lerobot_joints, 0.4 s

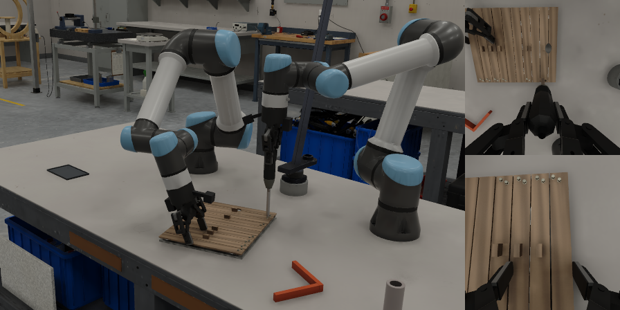R joints 25 35 95 128 69 -84, 545 44 30, -17 30 -94, 94 32 -6, 85. L joints 33 -15 121 106 90 -38, 292 108 225, 1 -1 -100, -95 -32 -1, 35. Camera 1555 1042 698, -72 -62 -29, -66 75 3
{"right_j1.pos": 24.7, "right_j2.pos": 34.8, "right_j3.pos": 95.4, "right_j4.pos": 128.3, "right_j5.pos": 69.3, "right_j6.pos": -83.8, "right_grip.pos": 100, "left_j1.pos": 33.1, "left_j2.pos": -15.4, "left_j3.pos": 121.3, "left_j4.pos": 106.1, "left_j5.pos": 89.8, "left_j6.pos": -38.3, "left_grip.pos": 41}

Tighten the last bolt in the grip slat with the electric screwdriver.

{"right_j1.pos": 24.7, "right_j2.pos": 34.8, "right_j3.pos": 95.4, "right_j4.pos": 128.4, "right_j5.pos": 69.3, "right_j6.pos": -83.8, "right_grip.pos": 100, "left_j1.pos": 33.9, "left_j2.pos": -16.8, "left_j3.pos": 120.4, "left_j4.pos": 103.8, "left_j5.pos": 90.0, "left_j6.pos": -37.4, "left_grip.pos": 29}
